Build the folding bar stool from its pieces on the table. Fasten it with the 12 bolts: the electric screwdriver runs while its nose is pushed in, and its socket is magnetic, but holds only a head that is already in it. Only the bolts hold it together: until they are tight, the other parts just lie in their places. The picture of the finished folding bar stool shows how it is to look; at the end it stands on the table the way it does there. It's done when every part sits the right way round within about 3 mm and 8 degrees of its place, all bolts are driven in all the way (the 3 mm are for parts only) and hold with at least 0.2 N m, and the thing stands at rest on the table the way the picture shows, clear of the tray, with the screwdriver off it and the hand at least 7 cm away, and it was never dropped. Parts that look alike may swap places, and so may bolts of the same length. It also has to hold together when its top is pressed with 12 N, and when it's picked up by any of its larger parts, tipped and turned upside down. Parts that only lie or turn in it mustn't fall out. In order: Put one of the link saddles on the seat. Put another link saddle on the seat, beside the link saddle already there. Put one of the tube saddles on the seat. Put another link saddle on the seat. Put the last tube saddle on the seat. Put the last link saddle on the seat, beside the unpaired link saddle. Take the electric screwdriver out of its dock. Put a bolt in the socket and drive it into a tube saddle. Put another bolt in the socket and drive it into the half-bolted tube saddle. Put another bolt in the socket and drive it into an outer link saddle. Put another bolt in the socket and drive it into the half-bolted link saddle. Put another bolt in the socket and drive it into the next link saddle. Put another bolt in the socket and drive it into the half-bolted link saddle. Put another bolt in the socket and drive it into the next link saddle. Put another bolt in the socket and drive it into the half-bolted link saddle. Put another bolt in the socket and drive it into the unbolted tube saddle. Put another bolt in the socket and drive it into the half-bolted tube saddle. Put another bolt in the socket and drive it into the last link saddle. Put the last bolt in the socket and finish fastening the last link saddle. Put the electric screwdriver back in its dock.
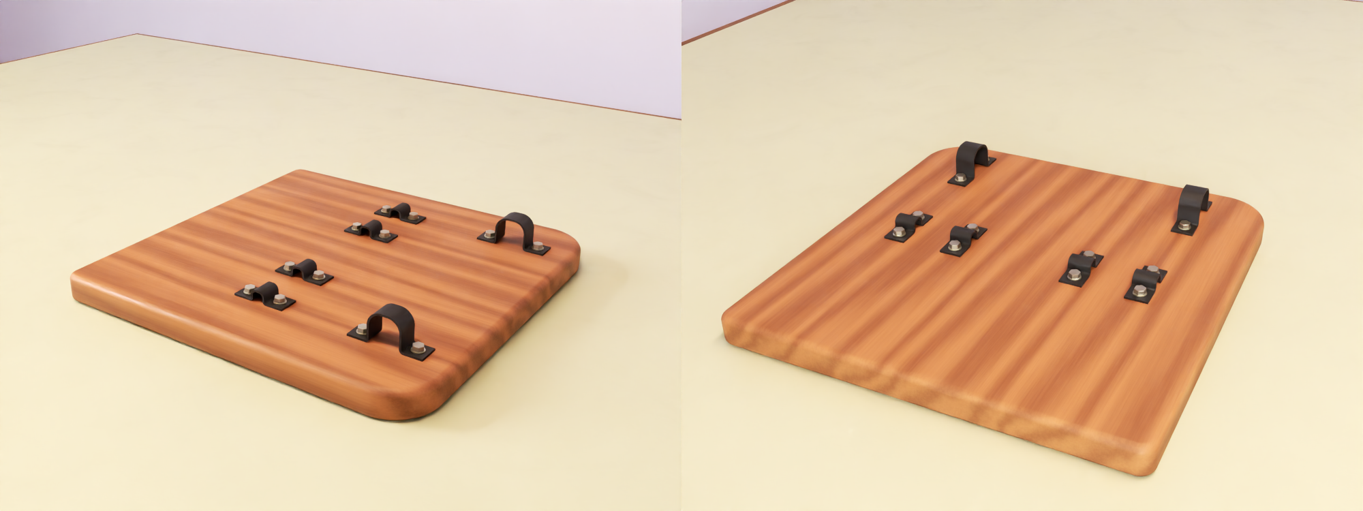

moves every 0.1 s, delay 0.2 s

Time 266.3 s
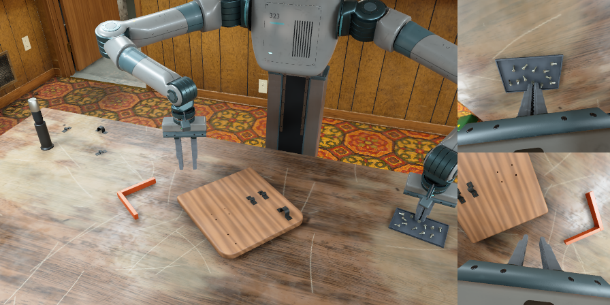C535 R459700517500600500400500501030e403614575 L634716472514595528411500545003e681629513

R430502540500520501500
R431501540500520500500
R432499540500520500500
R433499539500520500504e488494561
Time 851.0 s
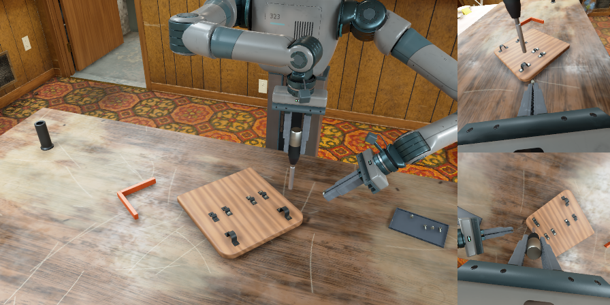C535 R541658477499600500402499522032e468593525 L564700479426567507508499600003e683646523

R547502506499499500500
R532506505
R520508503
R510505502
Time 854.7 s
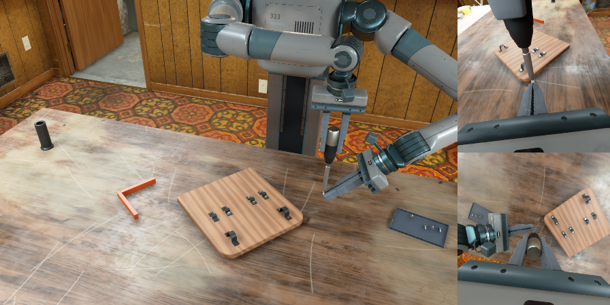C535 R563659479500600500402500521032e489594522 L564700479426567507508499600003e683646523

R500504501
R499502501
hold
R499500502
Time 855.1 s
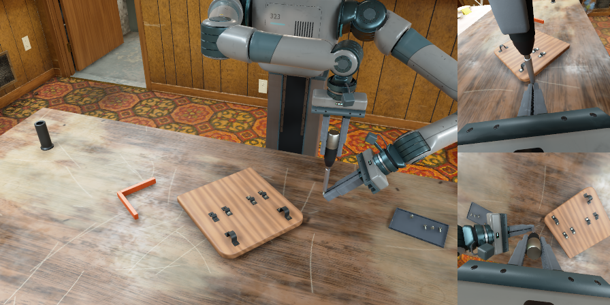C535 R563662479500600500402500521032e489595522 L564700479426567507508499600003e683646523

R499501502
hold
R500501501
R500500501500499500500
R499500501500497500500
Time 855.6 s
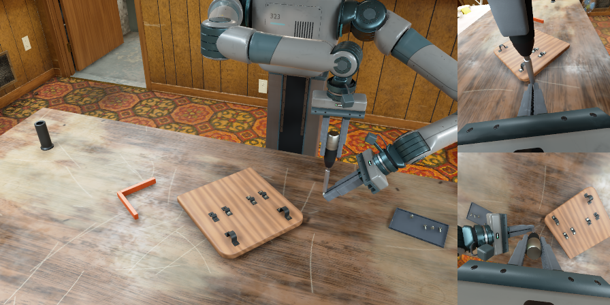C535 R563662479500600500402500521032e489595522 L564700479427568507508499600003e683646522

R499500501500494500500
R499500501500492500500
R499500501500491500500
hold
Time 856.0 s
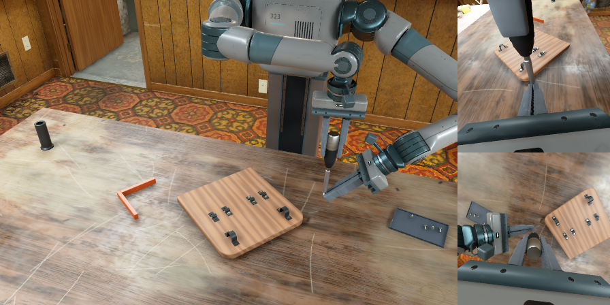C535 R563663479500600500402500518032e489596522 L564701479427568507508499600003e683646522

hold
hold
hold
hold
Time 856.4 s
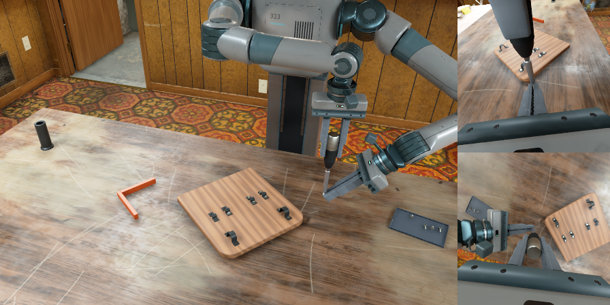C535 R563663479499600500401499511032e489596522 L564700479427568507508499600003e683646522

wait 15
R500499502499498500500
R500499502499495500500
R500499502499491500500
R499499502500489499500
R499499501500489499500
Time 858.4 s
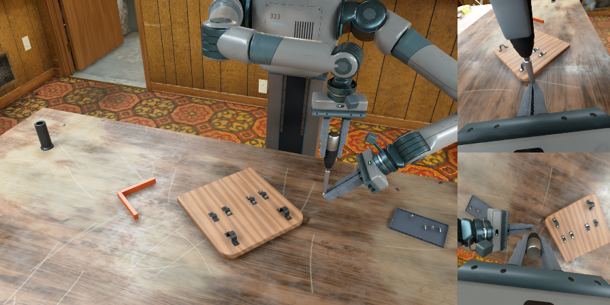C535 R563663479499600500400499509032e489596522 L564700479427568507508499600003e683646522

R499499501500492499500
hold
hold
hold
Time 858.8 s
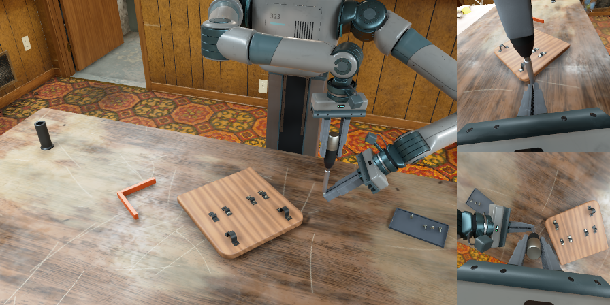C535 R563663479500600500400500498032e489596521 L564700479427568507508499600003e683646522

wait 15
R500499502500501500500
R500498502500505500500
R500498502500509500500
R500498501499511499500
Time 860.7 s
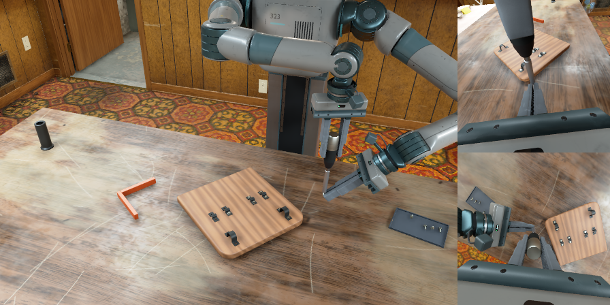C535 R563663479499600500400499497032e489596521 L564700479427568507508499600003e683646522

R499499501500513499500
R499499501500513499500 L499498501
R499499502500513499500
R500499502499513500500
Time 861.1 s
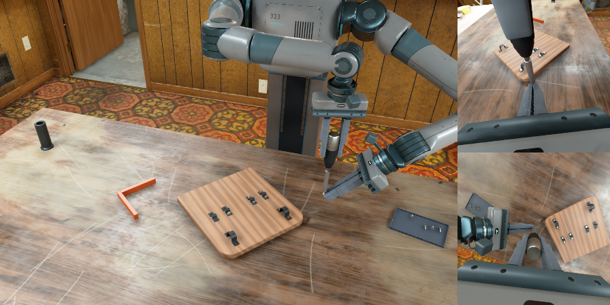C535 R563663479499600500400499508032e490596522 L564700479427568507508499600003e683646522

R500499502499513500500
R500499502500514500500
R500499501500514499500
R500499501500513499500
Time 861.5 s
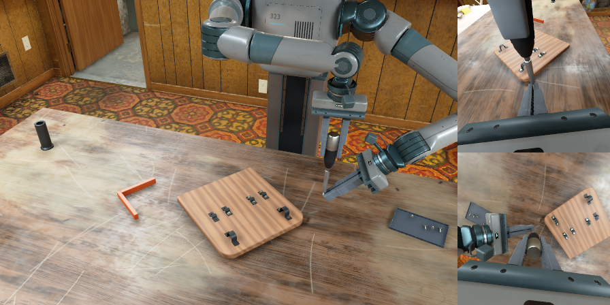C535 R563663479499600500402499522032e490595522 L564700479427568507508499600002e683646522

R500499501500512499500
hold
R500499502
hold
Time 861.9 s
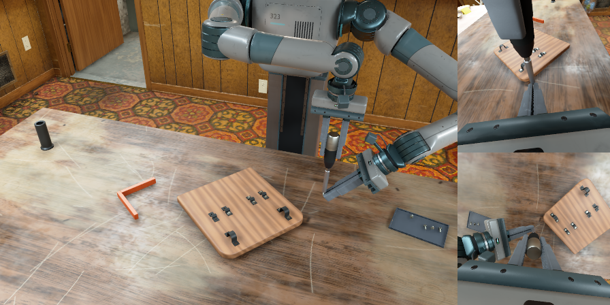C535 R563663479499600501406499535032e490595522 L564700479427568507508499600002e683646522

hold
hold
hold
hold
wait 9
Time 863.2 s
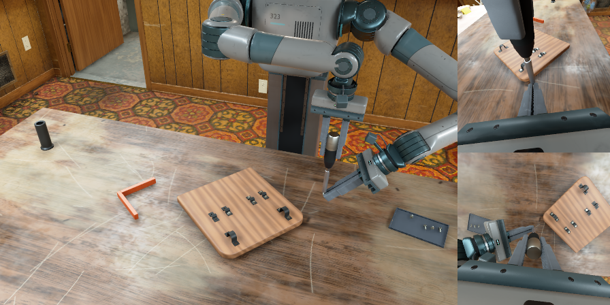C535 R563663479499600500407499537032e490595522 L564700479427568507508499600002e683646522

hold
hold
hold
hold
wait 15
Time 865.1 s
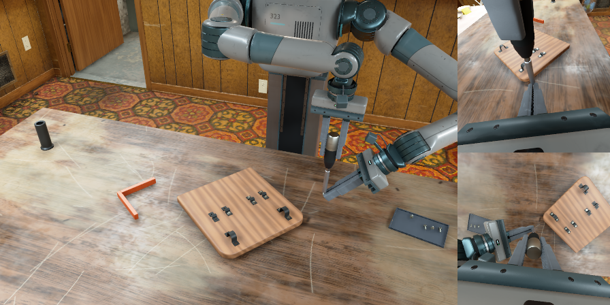C535 R563663479499600500407499537032e490595522 L564700479427568507508499600002e683646522

hold
hold
hold
hold
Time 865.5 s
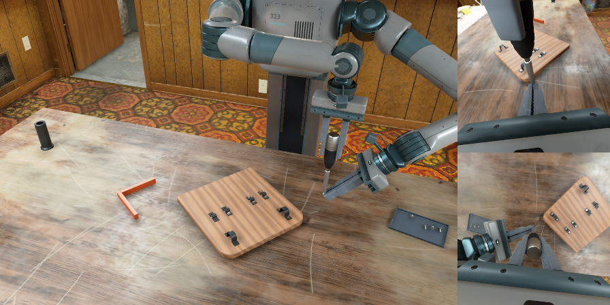C535 R563663479499600500407499537032e490595522 L564700479427567507508499600002e683646522

hold
hold
hold
hold
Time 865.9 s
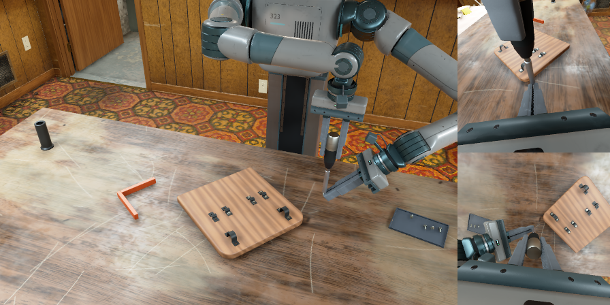C535 R563663479499600500407499537032e490595522 L564700479426567507508499600002e683646523

hold
hold
hold
hold
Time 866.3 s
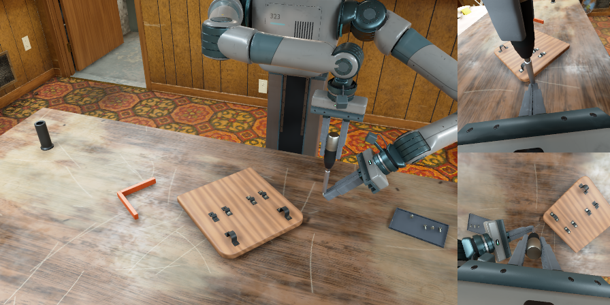C535 R563663479499600500407499537031e490595522 L564700479426567507508499600000e683646522

hold
hold
hold
hold
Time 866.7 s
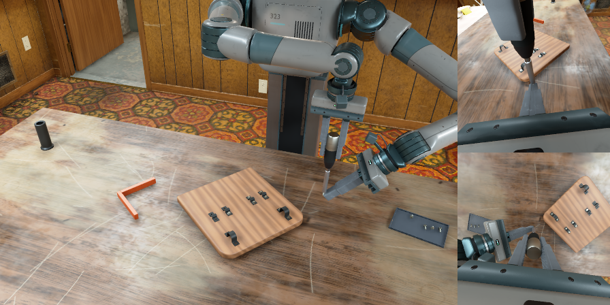C535 R563663479499600501407499537031e490595522 L564700479426567507508499600000e683646522

hold
hold
hold
hold
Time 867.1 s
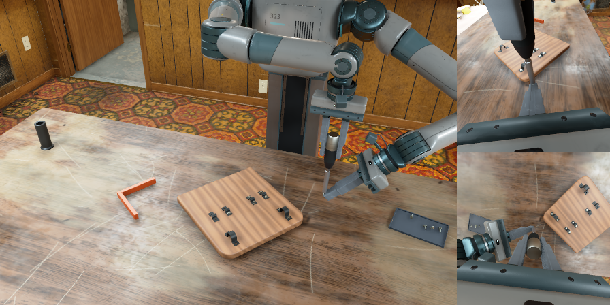C535 R563663479499600500407499537032e489595522 L564700479427567507508499600000e683646522

hold
hold
hold
hold
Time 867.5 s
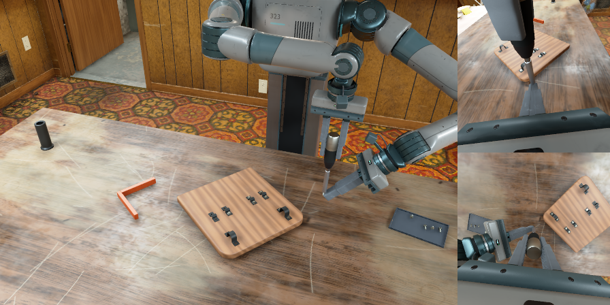C535 R563663479499600501407499537032e490595522 L564700479426567507508499600000e683646523

hold
hold
hold
hold
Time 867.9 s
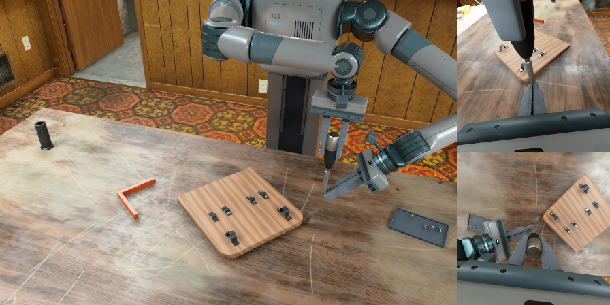C535 R563663479499600501407499537032e490595522 L564700479427568507508499600002e683646522

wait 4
L499499502500500500514
L499499502500500500506
hold
hold
